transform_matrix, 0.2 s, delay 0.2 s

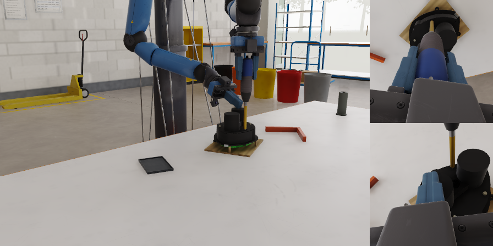R 461 -138 142, 91 -9 -40, -10 -100 -1, 0. L 535 -186 249, 0 0 -100, -50 -87 0, 39. Base. Camera 1280 -1046 389, -75 61 -25, 63 77 -1
right matrix: 0.395 -0.098 0.913 0.461 -0.046 -0.995 -0.087 -0.138 0.918 -0.008 -0.398 0.142; gripper: 0.000
left matrix: 0.867 -0.498 0.002 0.535 -0.498 -0.867 -0.003 -0.186 0.003 0.001 -1.000 0.249; gripper: 0.039
base: 0.000 0.000 0.000

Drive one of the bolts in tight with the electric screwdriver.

right matrix: 0.413 -0.098 0.905 0.460 -0.046 -0.995 -0.086 -0.139 0.909 -0.006 -0.416 0.136
left matrix: 0.867 -0.498 0.000 0.536 -0.498 -0.867 -0.002 -0.186 0.001 0.002 -1.000 0.244; gripper: 0.000
